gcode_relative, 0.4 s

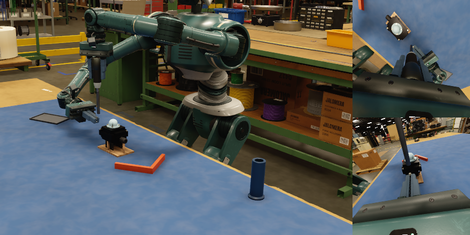R 462 -59 845, -10 98 -17, 99 10 3, 2. L 460 -36 1018, 0 1 -100, 62 -78 -1, 34. Base. Camera 1268 1432 1377, -60 -74 -30, -78 62 2

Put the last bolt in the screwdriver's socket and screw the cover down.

T1 G91 G1 X-1.2 Y9.6 Z0.9 A2.0 B2.0 C-0.5 S0.0
T2 G91 G1 X-0.3 Y-0.7 Z-9.3 A0.1 B0.0 C1.3 S0.2
